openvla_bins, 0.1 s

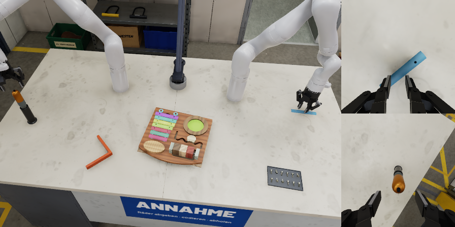R -728 -128 1247, -1 66 75, -94 26 -23, 70. L 707 -34 1443, 0 66 76, 62 59 -52, 31. Camera 1103, 0 -66 -75

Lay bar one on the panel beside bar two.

128 128 128 128 128 128 210 123 128 128 128 137 137 19
